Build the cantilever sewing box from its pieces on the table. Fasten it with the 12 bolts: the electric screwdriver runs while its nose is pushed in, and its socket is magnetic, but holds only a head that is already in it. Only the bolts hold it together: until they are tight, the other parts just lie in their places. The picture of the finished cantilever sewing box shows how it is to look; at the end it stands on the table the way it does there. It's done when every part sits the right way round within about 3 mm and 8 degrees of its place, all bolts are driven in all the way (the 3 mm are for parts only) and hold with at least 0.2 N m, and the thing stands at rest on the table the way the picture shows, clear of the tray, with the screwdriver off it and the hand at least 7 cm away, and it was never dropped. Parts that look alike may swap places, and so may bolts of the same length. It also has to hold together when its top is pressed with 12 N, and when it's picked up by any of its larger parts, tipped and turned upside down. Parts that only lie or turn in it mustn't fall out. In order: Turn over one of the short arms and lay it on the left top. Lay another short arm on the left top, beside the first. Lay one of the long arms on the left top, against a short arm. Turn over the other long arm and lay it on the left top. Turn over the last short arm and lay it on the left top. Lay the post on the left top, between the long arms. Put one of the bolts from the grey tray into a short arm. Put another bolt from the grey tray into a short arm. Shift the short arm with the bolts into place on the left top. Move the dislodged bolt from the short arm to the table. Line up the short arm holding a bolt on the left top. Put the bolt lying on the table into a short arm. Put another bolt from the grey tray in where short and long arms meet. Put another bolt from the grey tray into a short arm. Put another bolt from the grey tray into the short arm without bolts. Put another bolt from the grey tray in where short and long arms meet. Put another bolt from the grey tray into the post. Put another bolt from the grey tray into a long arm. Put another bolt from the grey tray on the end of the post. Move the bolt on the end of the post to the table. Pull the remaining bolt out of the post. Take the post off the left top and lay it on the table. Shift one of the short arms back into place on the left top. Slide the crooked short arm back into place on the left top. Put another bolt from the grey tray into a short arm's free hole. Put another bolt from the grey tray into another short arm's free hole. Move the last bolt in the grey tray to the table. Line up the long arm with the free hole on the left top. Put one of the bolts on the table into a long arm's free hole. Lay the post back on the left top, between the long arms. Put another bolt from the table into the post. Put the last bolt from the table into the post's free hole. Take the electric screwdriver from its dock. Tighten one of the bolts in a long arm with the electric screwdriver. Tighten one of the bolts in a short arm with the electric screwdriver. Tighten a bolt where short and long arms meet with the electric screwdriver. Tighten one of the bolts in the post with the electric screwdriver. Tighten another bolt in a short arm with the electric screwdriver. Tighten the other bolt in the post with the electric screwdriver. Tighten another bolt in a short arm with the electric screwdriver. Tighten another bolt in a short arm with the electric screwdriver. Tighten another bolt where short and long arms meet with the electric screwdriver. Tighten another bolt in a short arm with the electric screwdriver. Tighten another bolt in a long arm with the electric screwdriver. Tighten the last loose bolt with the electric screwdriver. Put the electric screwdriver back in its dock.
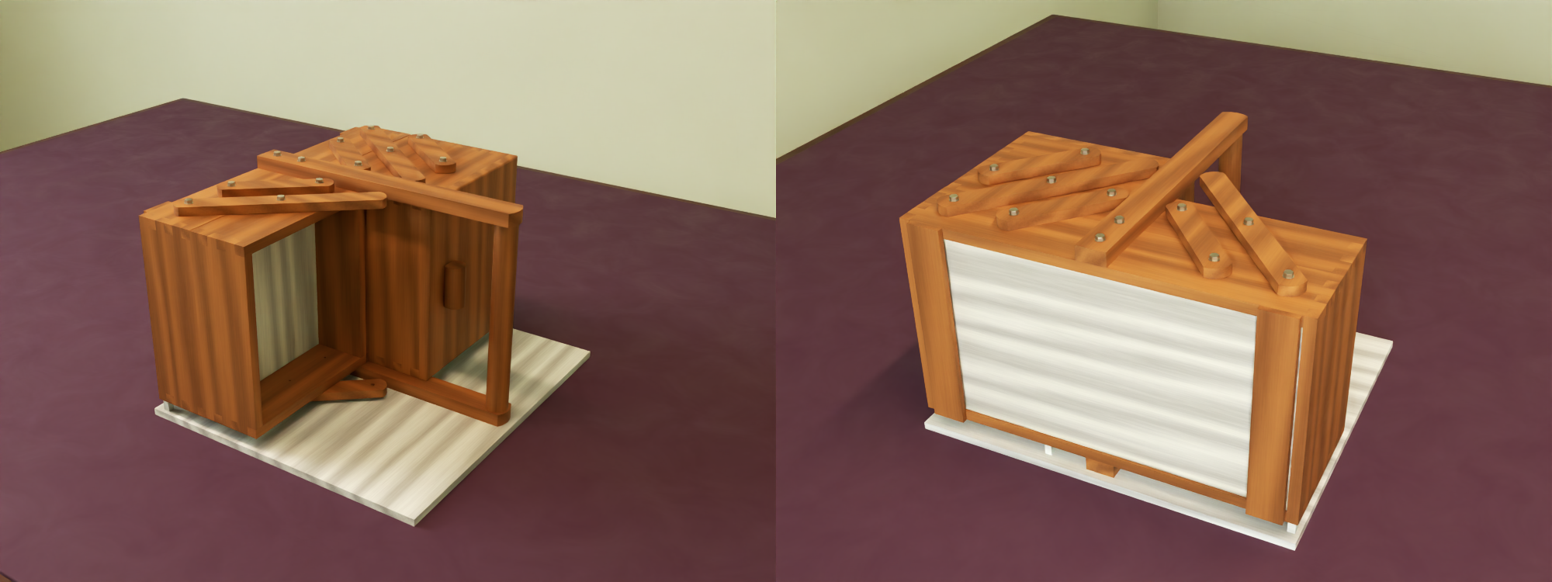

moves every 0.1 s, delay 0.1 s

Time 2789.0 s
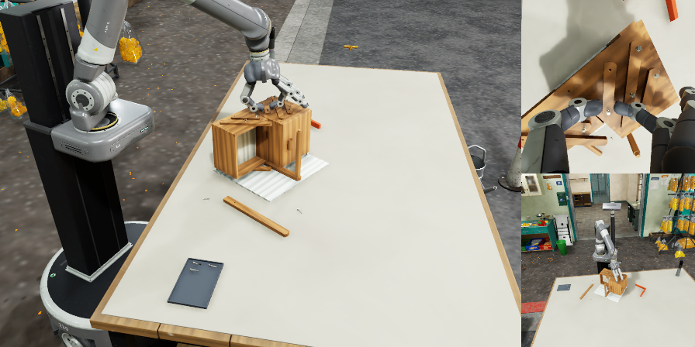C533 R507665599513599504599486510017t500479658i530619662m500519660r470620661e408557585

R500491499i500504497r500504497
R500494499i500503498r500503497
R500496500i500502498r500502498
Rt500500501i500501499
hold
